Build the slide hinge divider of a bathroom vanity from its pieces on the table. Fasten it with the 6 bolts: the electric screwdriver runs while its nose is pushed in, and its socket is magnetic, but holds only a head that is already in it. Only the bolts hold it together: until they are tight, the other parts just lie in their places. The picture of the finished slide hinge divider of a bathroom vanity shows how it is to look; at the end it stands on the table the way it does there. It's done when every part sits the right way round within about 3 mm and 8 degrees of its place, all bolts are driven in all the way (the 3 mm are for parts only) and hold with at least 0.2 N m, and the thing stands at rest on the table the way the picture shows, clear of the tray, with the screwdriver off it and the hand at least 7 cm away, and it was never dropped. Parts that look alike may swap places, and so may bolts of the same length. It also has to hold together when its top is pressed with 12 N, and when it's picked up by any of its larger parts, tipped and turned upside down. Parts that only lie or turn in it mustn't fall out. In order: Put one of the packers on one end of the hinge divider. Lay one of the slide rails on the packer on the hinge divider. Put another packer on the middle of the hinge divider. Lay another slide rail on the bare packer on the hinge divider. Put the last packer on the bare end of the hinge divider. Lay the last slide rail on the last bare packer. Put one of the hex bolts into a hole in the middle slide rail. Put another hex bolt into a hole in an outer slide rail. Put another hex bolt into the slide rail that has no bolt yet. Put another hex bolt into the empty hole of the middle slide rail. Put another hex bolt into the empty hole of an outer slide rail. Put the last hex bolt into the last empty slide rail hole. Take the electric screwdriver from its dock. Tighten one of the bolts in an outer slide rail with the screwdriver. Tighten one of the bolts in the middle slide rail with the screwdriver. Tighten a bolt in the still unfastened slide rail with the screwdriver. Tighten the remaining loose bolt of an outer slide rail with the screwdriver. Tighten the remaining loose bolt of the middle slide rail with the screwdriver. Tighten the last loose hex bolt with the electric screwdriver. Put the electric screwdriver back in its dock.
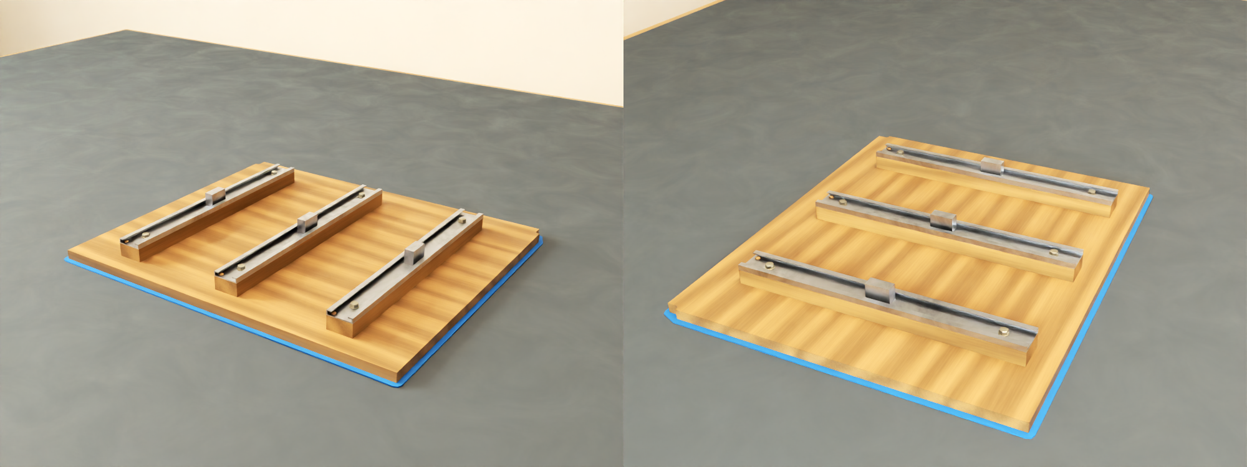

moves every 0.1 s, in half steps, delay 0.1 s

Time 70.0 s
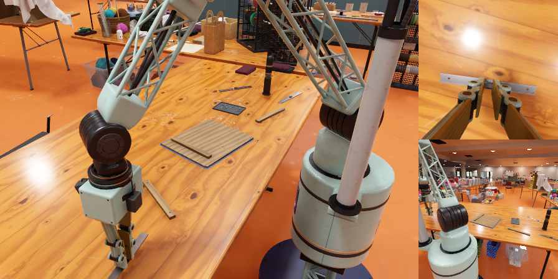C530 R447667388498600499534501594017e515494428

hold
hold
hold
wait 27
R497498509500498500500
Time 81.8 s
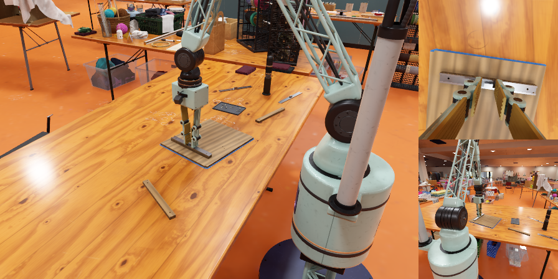C530 R481671539500600499425500567034e526480518

hold
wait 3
R500498500
R500494500
R499480498
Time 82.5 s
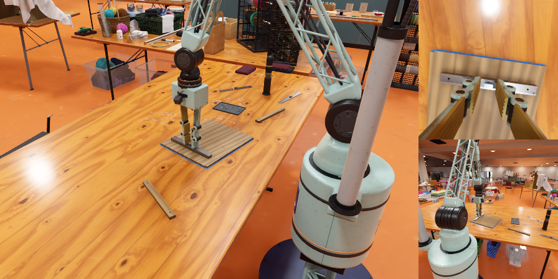C530 R481671538500600499425500567034e526480518

R496460499
R496452501
R501462502
R502478499
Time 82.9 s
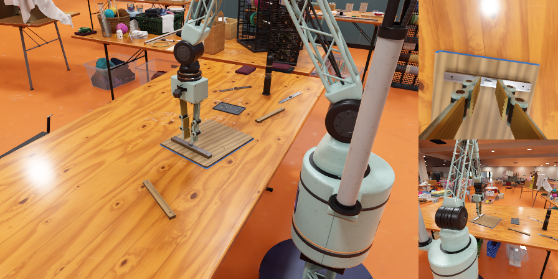C530 R481663538499600500425500567034e533475514

R502492499
hold
hold
hold
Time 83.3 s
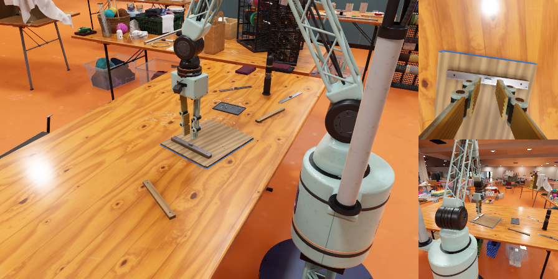C530 R481661538500600500425500567034e534474514

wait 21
R500500500500500500516
R498496492500504500500
R495490485500510500500
R491480469500520500500
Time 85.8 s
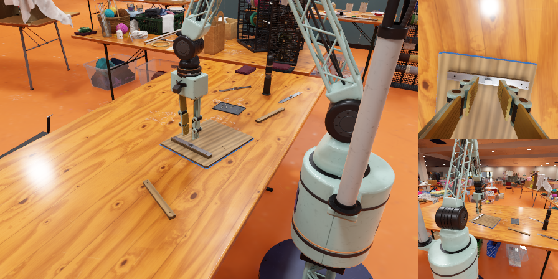C530 R481660537500600499427500568050e534474514

R488474454500532500500
R481476432500546500500
R475484418498556501500
R470494409498560501500
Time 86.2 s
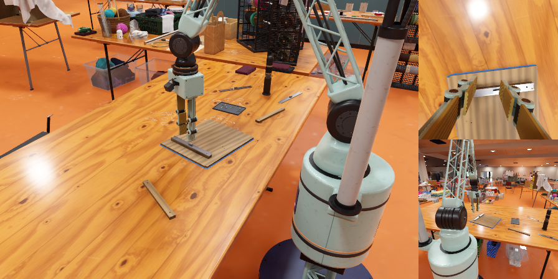C530 R477655525499600500450499586050e537471506

R470500409498560501500
R470504409496560501500
R471504411496560501500
R472506408496558501500
